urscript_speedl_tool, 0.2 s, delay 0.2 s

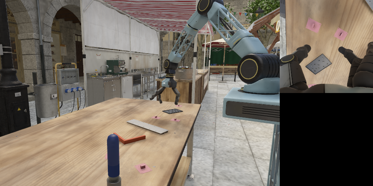R 211 296 1390, -7 99 -13, -98 -5 19, 91, tips 0 -64 176, 30 125 157, 0 51 178, -30 125 157. Base. Camera 1177, 0 16 99, 100 0 0

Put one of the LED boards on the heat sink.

speedl(in_tool([0.065, 0.105, 0.100, -0.16, 0.04, 0.66]), a=5)
rq_move(153)
set_thumb([0.000, 0.023, 0.000])
set_index([0.000, 0.000, 0.000])
set_middle([0.000, -0.035, -0.032])
set_ring([0.000, 0.000, 0.000])
set_base([0.000, 0.000, 0.00])
